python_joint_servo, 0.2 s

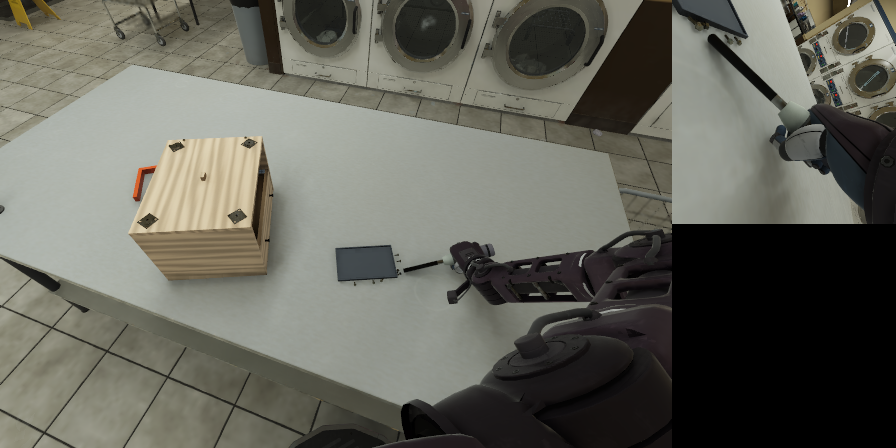R joints 18 73 -77 85 -27 -37 110, 361 -498 8, 10 -36 -93, 97 -17 17, 0, tips 30 53 86, 17 30 59, 5 28 59, -8 25 55, -18 25 54. Torso joints 744. Base. Head -26 51. Camera 118 -37 699, 56 -27 -78, -44 -90 0
arm.servo_j([0.318, 1.278, -1.346, 1.479, -0.467, -0.651, 1.914])
arm.gripper.move(0.000)
arm.move_thumb(0.030, 0.053, 0.086)
arm.move_index(0.017, 0.030, 0.059)
arm.move_middle(0.005, 0.028, 0.059)
arm.move_ring(-0.008, 0.025, 0.055)
arm.move_little(-0.018, 0.025, 0.054)
torso.move(0.744)
base.move(0.000, 0.000, 0.000)
head.move(-0.450, 0.897)

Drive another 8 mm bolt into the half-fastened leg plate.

arm.servo_j([0.322, 1.290, -1.345, 1.496, -0.455, -0.652, 1.905])
arm.move_thumb(0.028, 0.056, 0.085)
arm.move_index(0.018, 0.039, 0.046)
arm.move_middle(0.005, 0.037, 0.048)
arm.move_ring(-0.008, 0.035, 0.046)
arm.move_little(-0.018, 0.033, 0.040)
base.move(0.000, 0.000, 0.001)
head.move(-0.448, 0.897)
